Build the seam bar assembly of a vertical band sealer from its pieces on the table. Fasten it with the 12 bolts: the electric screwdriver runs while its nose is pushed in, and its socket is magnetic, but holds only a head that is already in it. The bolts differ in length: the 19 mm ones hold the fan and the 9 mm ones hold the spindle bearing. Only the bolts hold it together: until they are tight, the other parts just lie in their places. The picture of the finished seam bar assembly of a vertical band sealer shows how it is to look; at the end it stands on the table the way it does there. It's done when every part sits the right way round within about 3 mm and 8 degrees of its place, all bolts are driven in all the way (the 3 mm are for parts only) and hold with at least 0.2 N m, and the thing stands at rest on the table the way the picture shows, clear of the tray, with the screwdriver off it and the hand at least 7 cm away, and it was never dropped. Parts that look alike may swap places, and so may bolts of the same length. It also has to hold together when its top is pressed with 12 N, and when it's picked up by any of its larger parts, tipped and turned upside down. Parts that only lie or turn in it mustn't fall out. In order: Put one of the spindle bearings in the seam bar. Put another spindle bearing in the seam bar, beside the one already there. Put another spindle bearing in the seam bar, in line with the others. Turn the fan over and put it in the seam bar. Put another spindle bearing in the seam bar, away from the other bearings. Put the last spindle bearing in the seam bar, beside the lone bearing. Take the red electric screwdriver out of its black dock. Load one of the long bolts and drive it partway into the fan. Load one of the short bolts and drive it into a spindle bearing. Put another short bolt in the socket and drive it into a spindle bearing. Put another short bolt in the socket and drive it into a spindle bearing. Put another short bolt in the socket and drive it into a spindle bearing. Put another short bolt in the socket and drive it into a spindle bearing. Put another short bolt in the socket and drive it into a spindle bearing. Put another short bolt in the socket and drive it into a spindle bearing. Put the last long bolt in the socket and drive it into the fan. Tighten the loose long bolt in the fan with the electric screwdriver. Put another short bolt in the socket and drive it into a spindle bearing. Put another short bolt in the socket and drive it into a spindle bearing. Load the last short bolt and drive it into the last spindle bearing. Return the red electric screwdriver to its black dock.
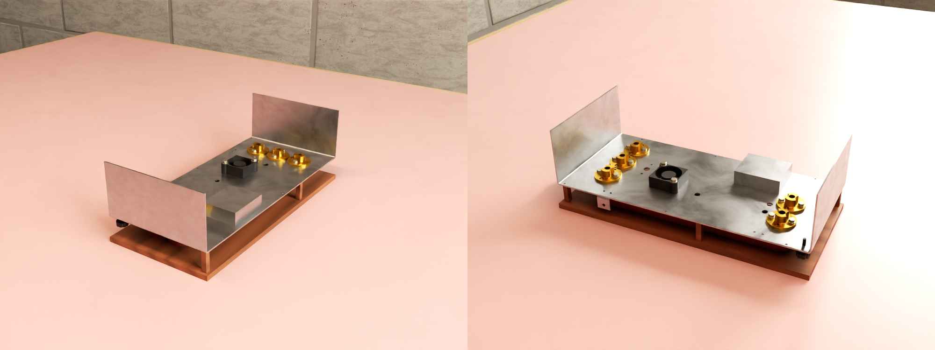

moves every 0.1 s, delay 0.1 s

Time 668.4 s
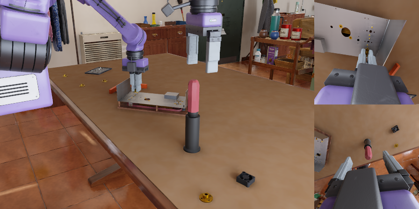C521 R528545424500600500534500406094e459457390 L478590523499600501405499532010e412485537

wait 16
L500502499
L500504499500500499500
L500505499
L500506499
L500506500
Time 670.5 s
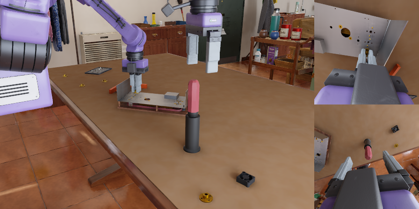C521 R528545424500600500534500406094e459457390 L478592523500600501405500532010e413485537

L500506500
hold
L500503500
L500502500
